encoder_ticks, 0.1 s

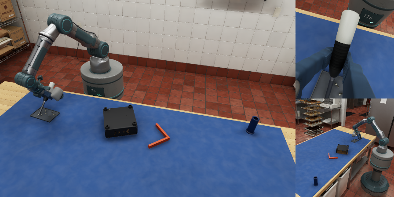R joints 13 44 87 -6 83 -8, 493 -139 66, -56 2 -83, 4 100 -1, 26. Torso joints 56. Base. Camera 1429 695 884, -79 -17 -59, -23 97 3
2200,2544,3041,1980,2995,1957,26,56,0,0,2048

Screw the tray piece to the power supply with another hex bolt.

2197,2546,3040,1975,2998,1964,0,56,0,0,2048
